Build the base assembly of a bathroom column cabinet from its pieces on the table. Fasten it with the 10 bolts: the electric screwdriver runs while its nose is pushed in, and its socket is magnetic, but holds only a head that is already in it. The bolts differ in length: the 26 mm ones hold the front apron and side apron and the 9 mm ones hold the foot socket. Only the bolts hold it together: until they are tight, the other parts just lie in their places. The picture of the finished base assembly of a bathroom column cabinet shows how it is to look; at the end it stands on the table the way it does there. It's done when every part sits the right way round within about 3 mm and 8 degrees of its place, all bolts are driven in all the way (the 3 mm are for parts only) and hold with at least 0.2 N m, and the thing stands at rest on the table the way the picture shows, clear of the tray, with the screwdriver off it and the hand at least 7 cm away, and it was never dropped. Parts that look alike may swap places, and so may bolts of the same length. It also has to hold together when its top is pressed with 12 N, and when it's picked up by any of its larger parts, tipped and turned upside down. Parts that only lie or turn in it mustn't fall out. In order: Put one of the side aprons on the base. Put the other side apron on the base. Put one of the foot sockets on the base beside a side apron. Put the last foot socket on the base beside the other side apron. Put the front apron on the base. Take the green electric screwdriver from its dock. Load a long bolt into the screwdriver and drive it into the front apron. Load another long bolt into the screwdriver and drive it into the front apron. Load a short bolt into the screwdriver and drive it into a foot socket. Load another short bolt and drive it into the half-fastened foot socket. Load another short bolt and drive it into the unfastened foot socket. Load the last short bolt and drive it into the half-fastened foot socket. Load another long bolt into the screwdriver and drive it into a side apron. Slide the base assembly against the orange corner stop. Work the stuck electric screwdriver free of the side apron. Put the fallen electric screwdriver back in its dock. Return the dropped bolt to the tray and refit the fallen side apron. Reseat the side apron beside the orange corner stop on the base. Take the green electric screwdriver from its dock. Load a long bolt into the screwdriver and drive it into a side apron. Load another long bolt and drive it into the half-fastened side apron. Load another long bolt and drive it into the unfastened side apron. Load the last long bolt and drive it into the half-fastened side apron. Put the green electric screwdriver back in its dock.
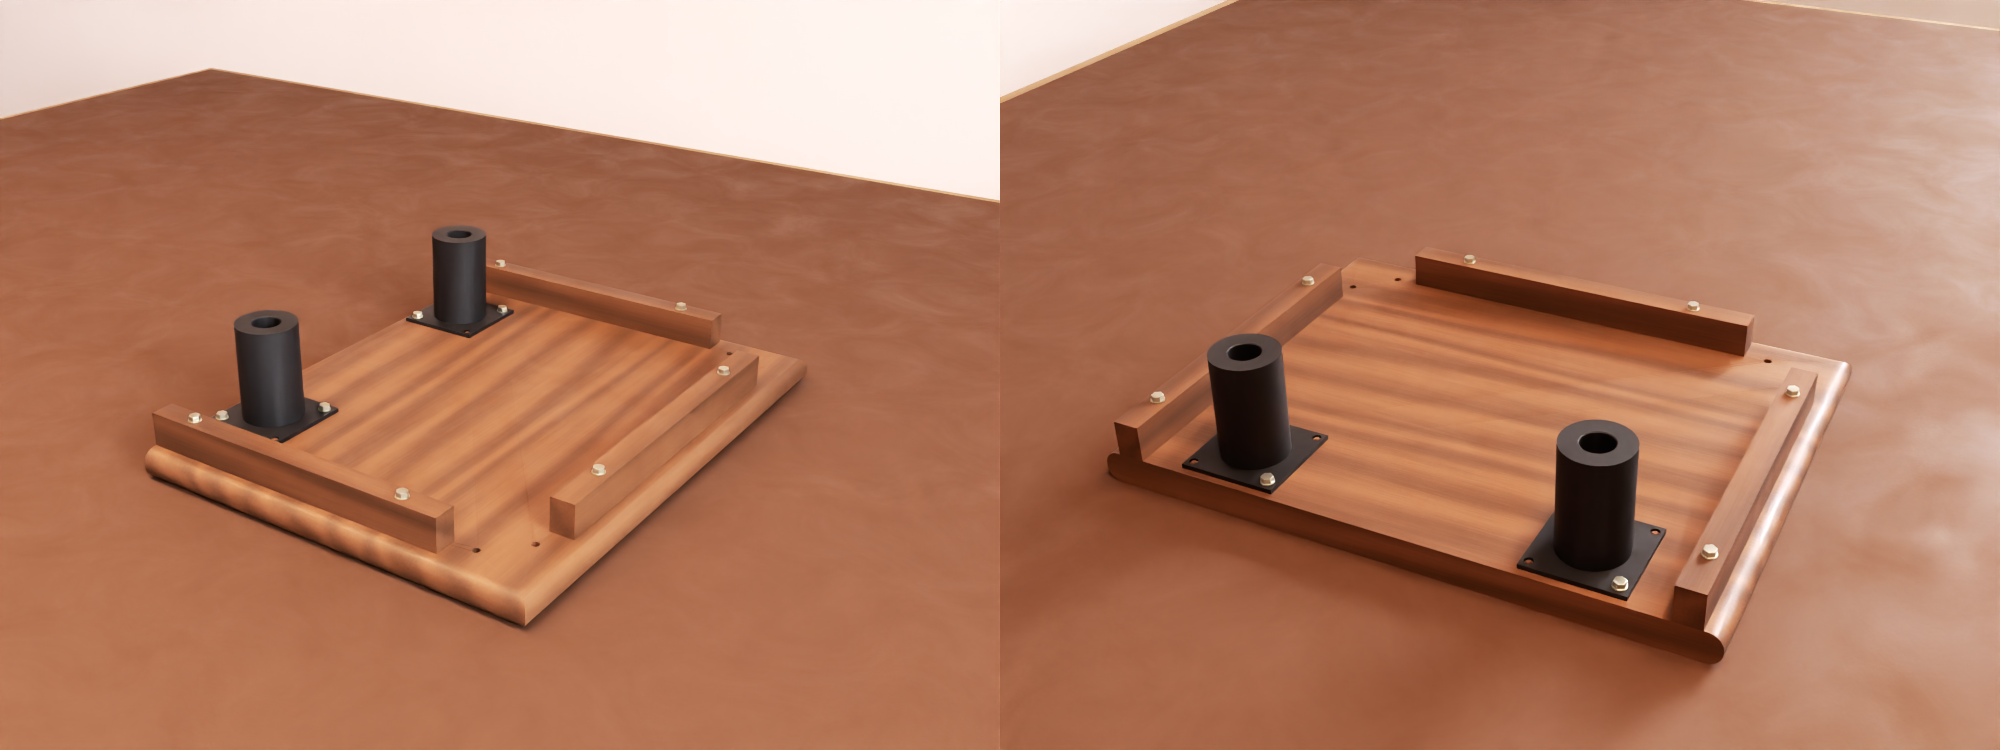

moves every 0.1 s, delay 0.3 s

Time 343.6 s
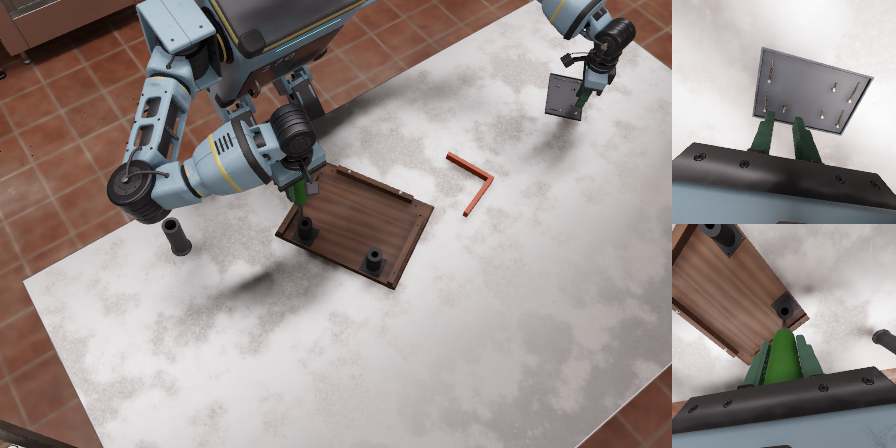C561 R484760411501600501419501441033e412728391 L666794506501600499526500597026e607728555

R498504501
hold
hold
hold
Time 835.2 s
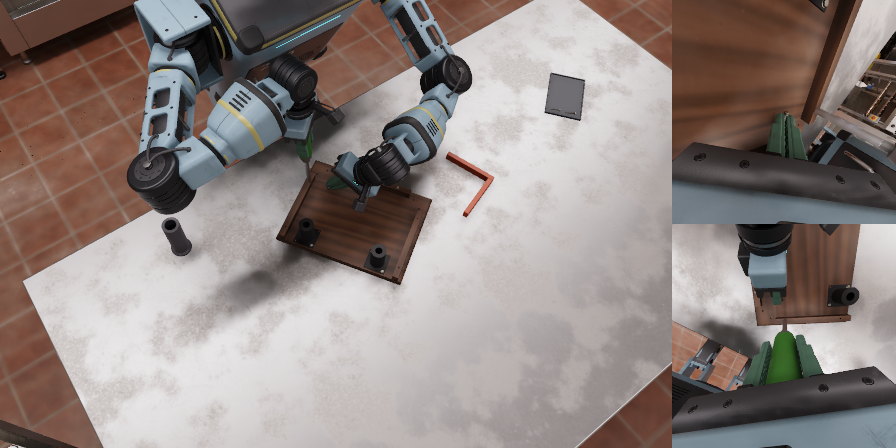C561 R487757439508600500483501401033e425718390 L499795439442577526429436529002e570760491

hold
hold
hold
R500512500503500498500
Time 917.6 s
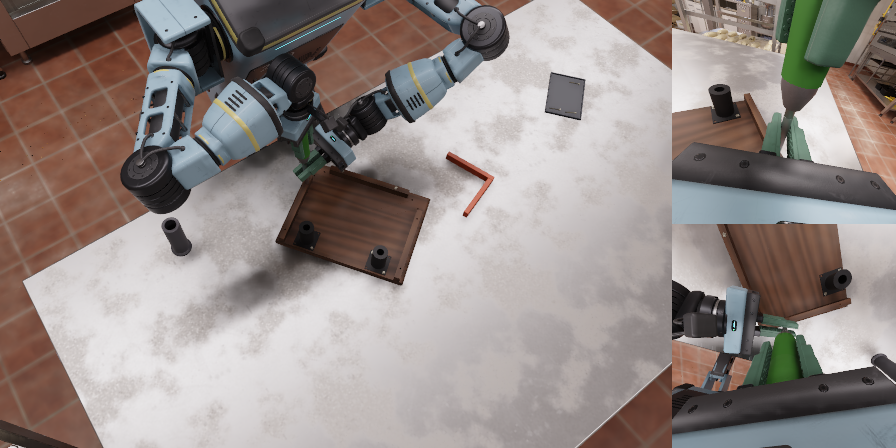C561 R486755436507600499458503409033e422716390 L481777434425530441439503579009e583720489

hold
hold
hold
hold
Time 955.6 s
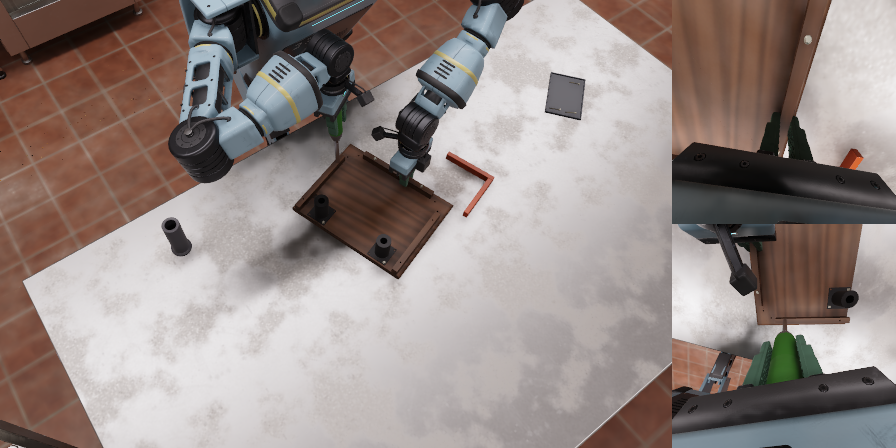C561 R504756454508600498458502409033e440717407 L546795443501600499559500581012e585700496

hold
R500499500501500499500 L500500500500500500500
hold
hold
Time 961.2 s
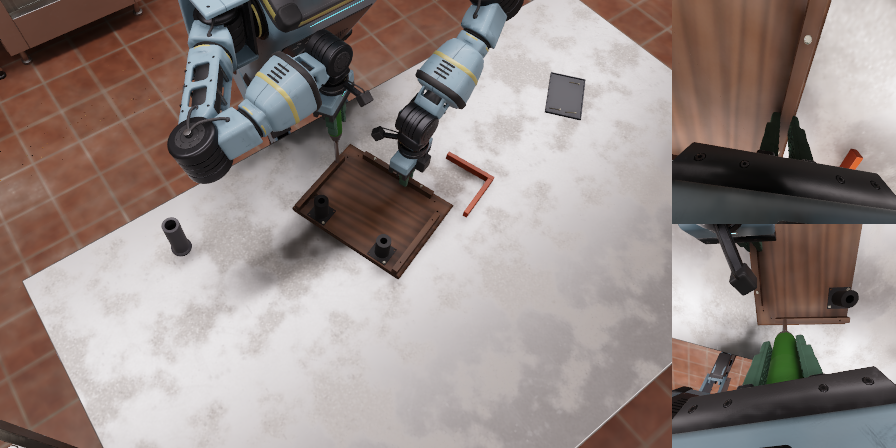C561 R504756453508600498458502409033e440717407 L546795443501600499559500581012e585700496

hold
hold
hold
hold
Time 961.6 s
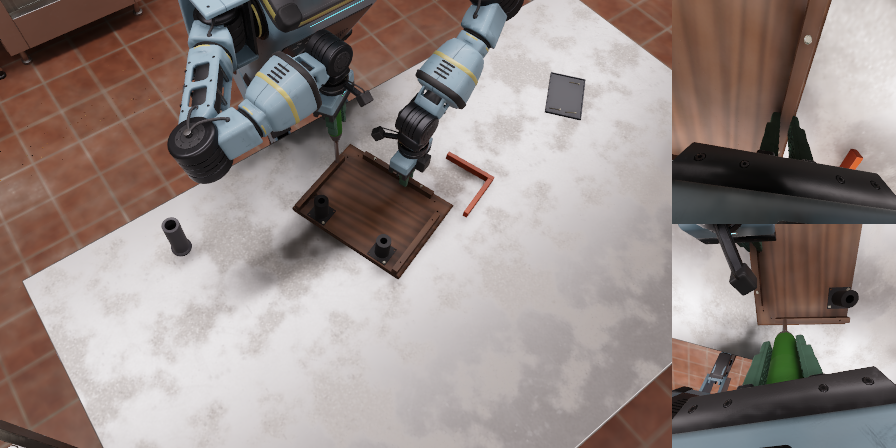C561 R504756453509600498458502409033e440717407 L546795443501600499559500581012e585700496

hold
hold
hold
hold
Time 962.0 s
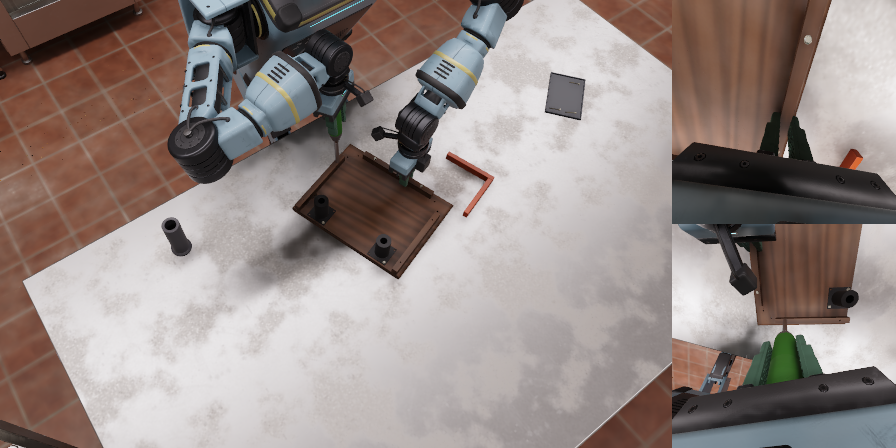C561 R504756453508600498458502409033e440717407 L546795443501600499559500581012e585700496

hold
B500502500
B500504500
B499507500
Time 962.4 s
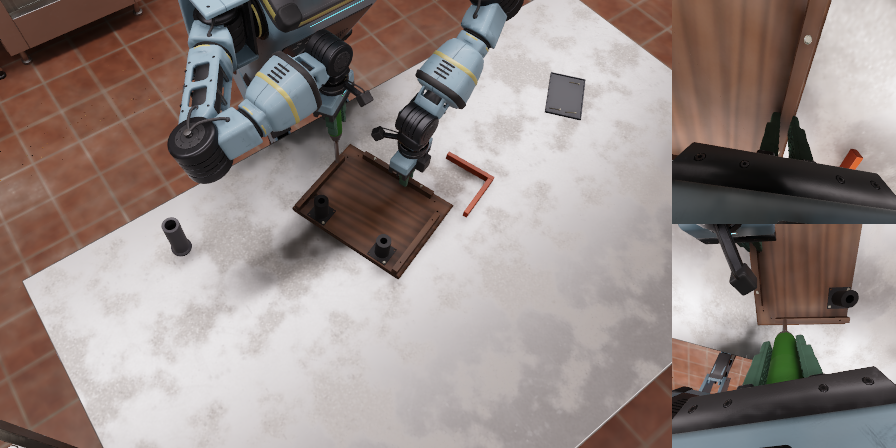C561 R504756453508600498458502409033e440717407 L546795443501600499559500581012e585700496

B499509500
B499510500
B499512500
B499513500
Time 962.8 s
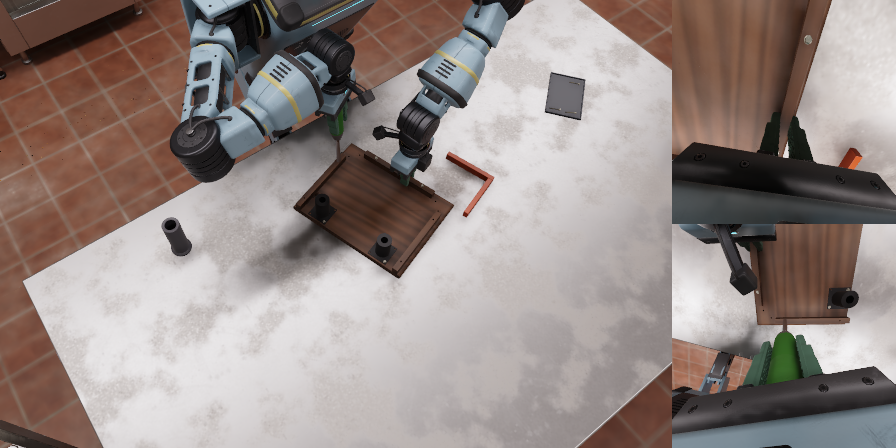C561 R506756455508600498458502409033e442717409 L548795444501600499559500580012e586700498

B499514500
B498515500
B498515500
B499515500
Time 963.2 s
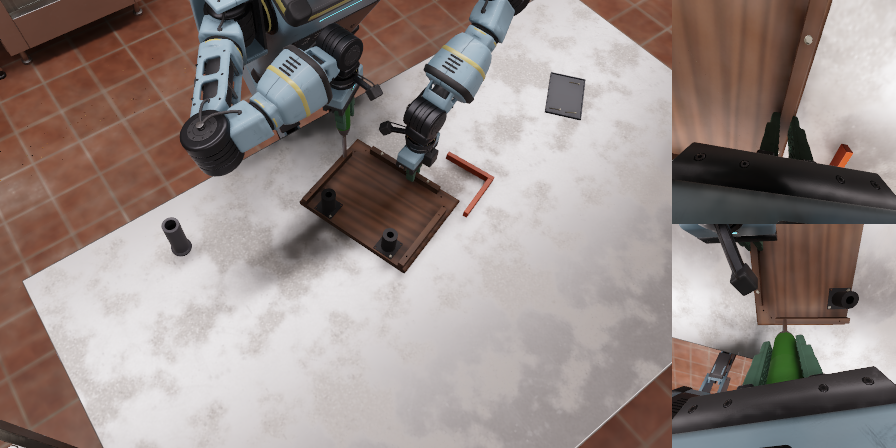C561 R510756459508600498458502409032e446716413 L552795448501600499560501580012e591700501

B499515500
B499515500
B499514500
B499512500
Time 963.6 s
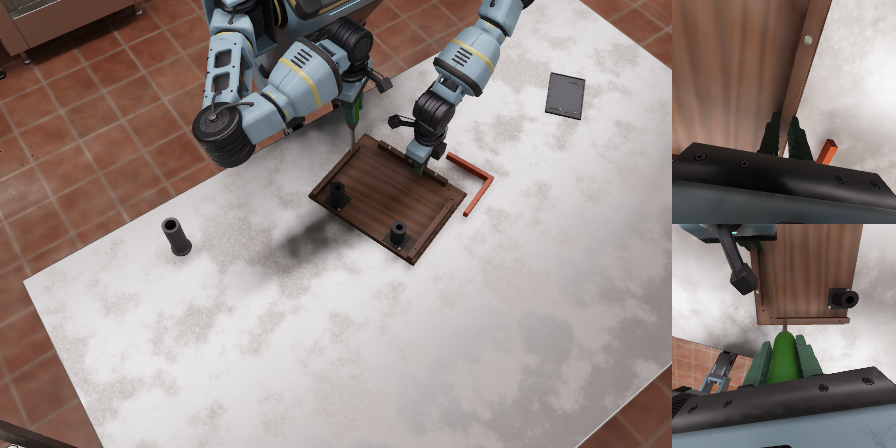C561 R515756463508600498458502409033e452716417 L557795452501600499559500580012e596700506

B499511500
B499509500
B499507500
B499505500
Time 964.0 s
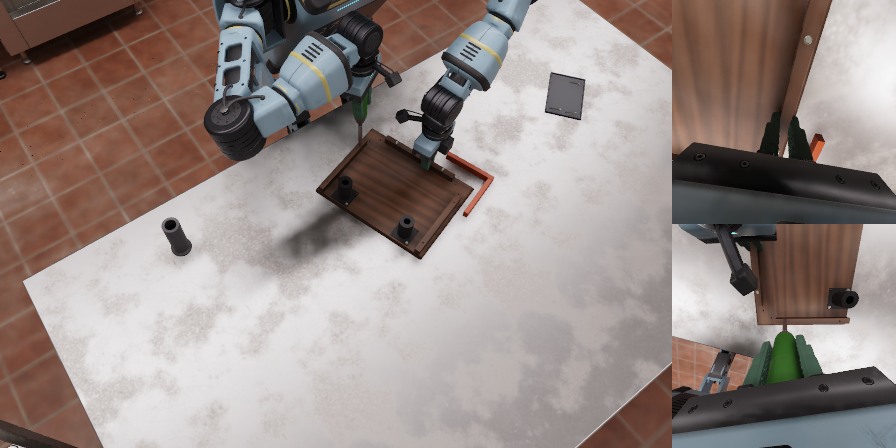C561 R519756467508600498458502409033e456716421 L561795456500600499560501580012e600700510

B500503500
hold
hold
hold
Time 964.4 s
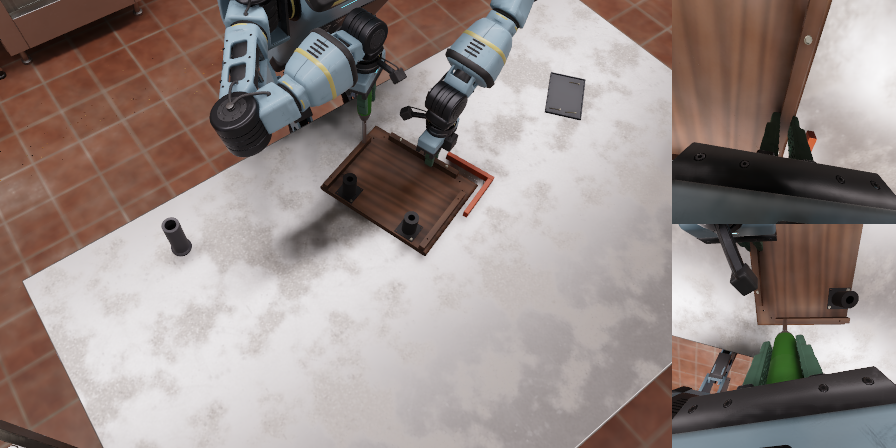C561 R521756469508600498458502409033e458716423 L563795458501600499559500580012e602700511

hold
hold
hold
hold
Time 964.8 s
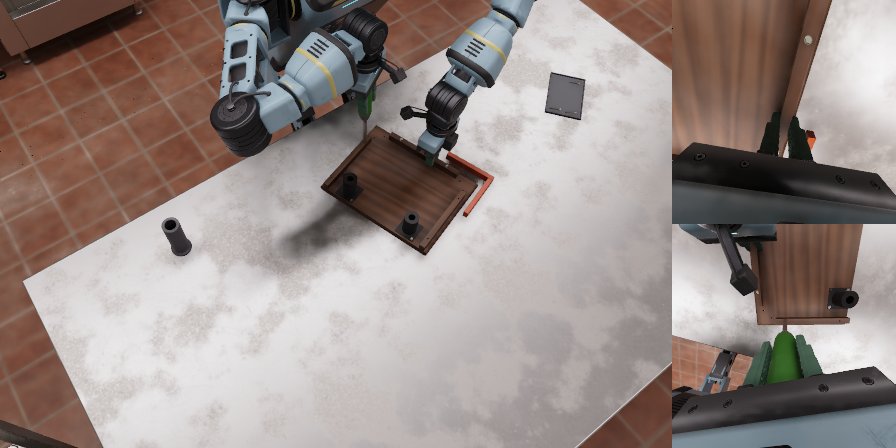C561 R521756469508600498458502409033e458716423 L563795458501600499559500580012e602700511

hold
hold
hold
L500500500500500500500
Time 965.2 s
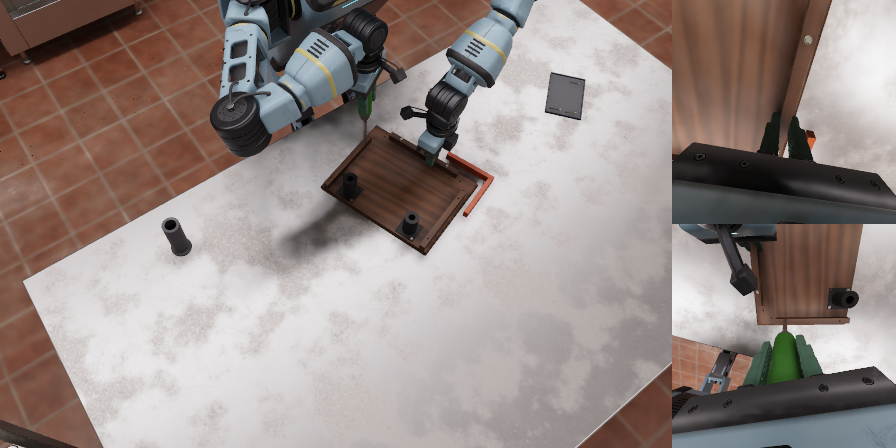C561 R521756469508600498458502409033e458716423 L563795458501600499559500580012e602700511

hold
hold
hold
hold
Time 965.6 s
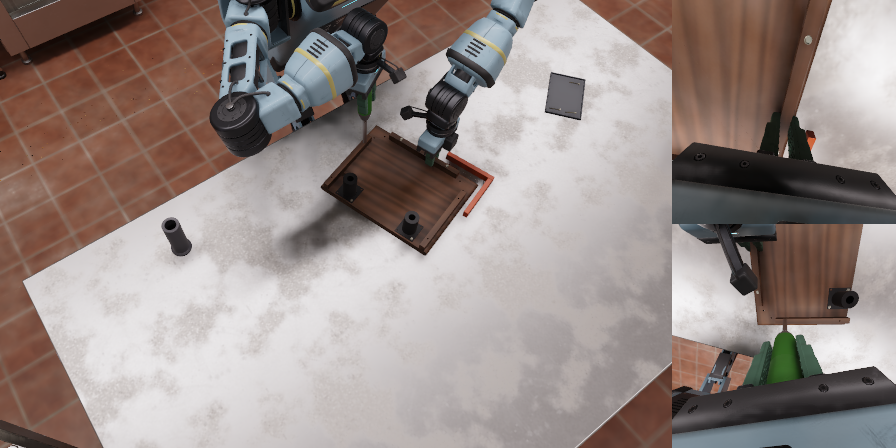C561 R521756469508600498458502409033e458716423 L563795458501600499560500580012e602700511

hold
hold
hold
hold
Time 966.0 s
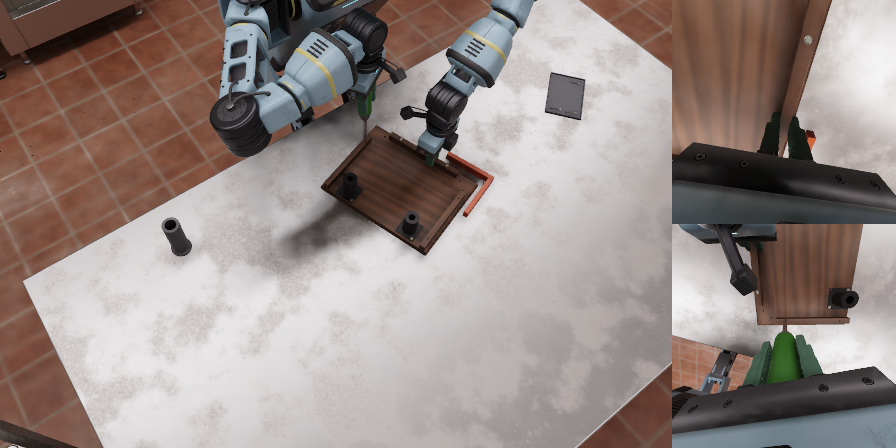C561 R521756469508600498458502409033e458717423 L563795458501600499560500580012e602700511

hold
hold
hold
hold
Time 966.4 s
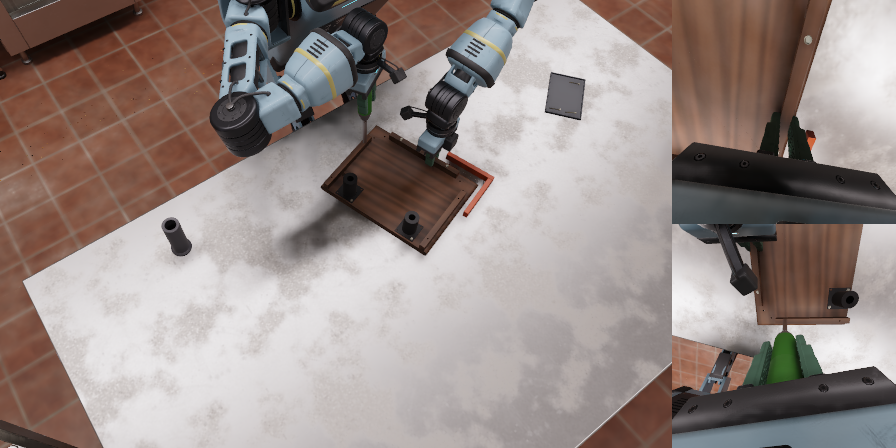C561 R521756469508600498458502409033e457717423 L563795458501600499560500580012e602700511

hold
hold
hold
hold
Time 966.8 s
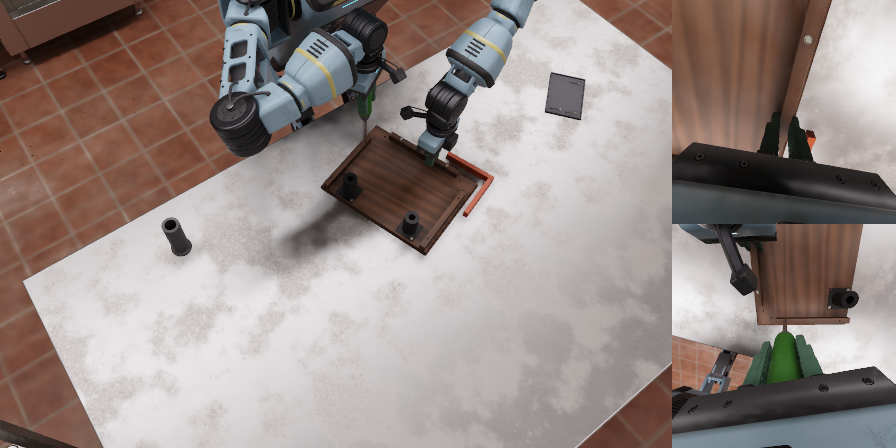C561 R521756469508600498458502409033e458717423 L563795458501600499560500580012e602700511

hold
hold
hold
hold
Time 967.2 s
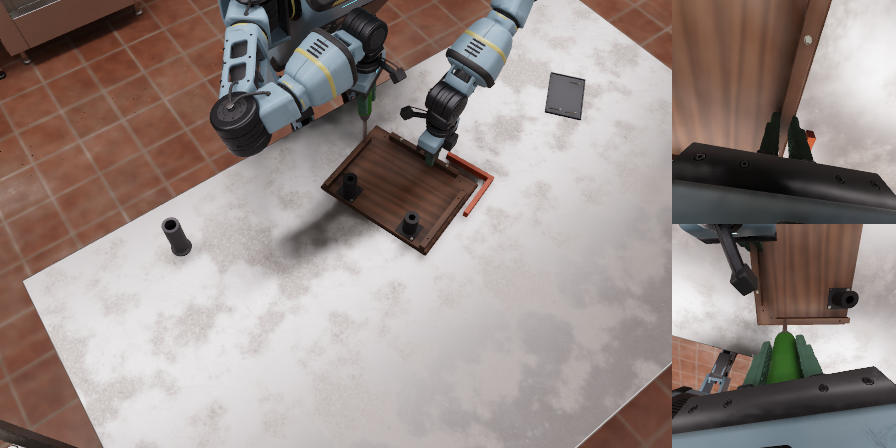C561 R521756469508600498458502409033e458717423 L563795458501600499560500580012e602700511

hold
hold
hold
R502499501 L502500501
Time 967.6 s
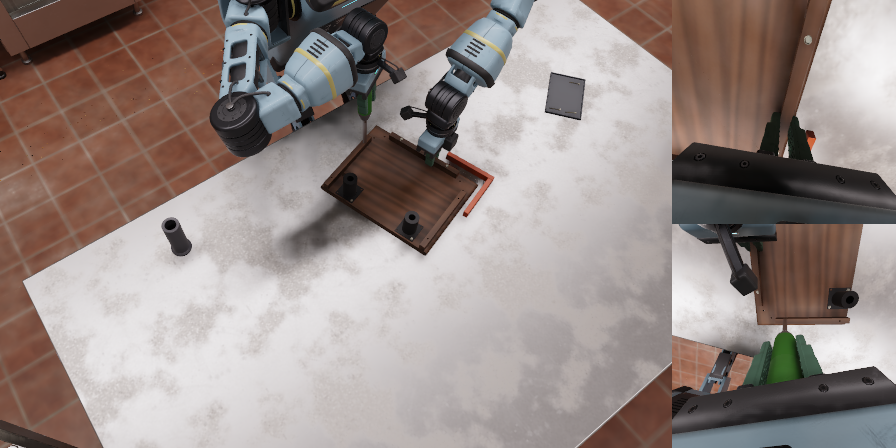C561 R521756469508600498458502409033e458717423 L563795458501600499560500580012e602700511

R504499502 L504500502
R505499503 L505500503
R505499503 L505500504
R505499502 L505501504
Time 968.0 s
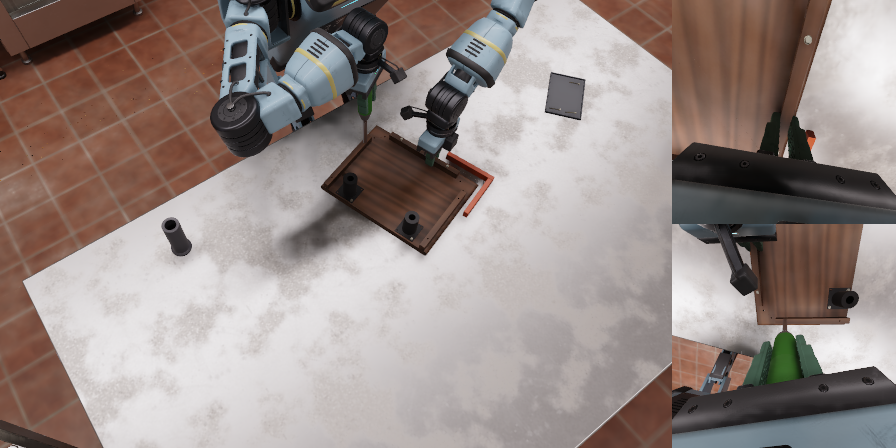C561 R522756469508600498458502409033e459716423 L564795458501600499560500580012e602700511

R505499502 L505501505
R505499502 L506501505
R505499502 L506501505
R505499502 L506501505
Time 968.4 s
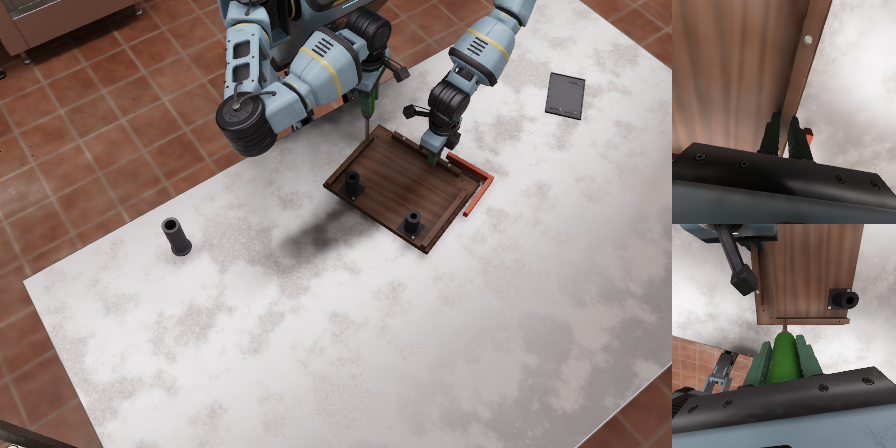C561 R523756470508600498458502409033e461716423 L565795459501600498560501580012e604699512

R505499502 L506501505
hold
hold
R501499500
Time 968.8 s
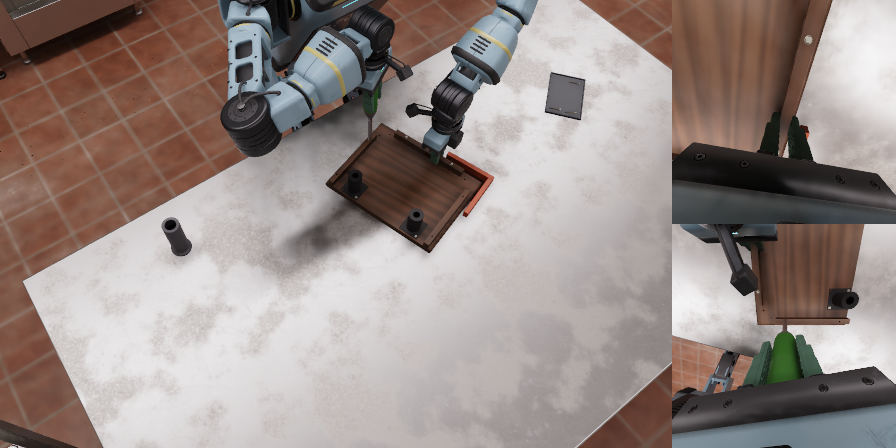C561 R525756471508600498458502409033e463716423 L567795460501600498560501580012e605699513

hold
hold
hold
hold
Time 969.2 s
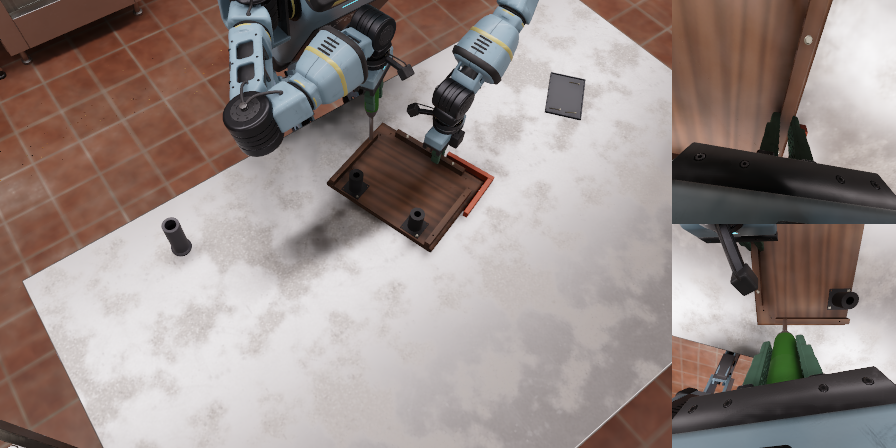C561 R525756471508600498458502409033e464716423 L567795460501600498560501580012e605699514

hold
hold
hold
hold
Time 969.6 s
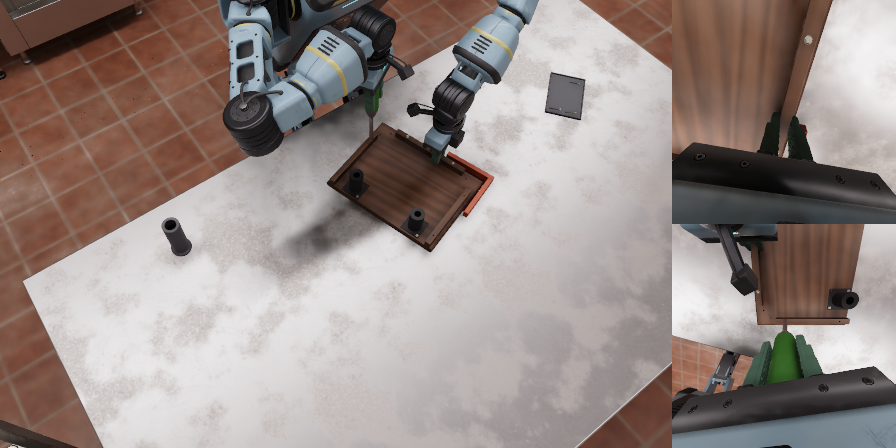C561 R525756471508600498458502409033e464716423 L567795460501600499560501580012e605699513

hold
hold
hold
hold
